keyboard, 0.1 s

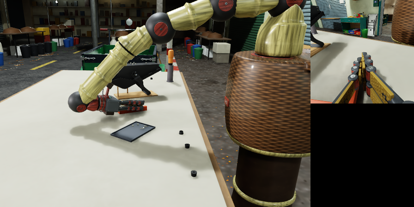R -65 368 1087, 81 21 54, 55 -1 -83, 0. Base. Camera 400, 0 31 95, 100 -1 0

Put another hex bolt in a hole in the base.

> z15
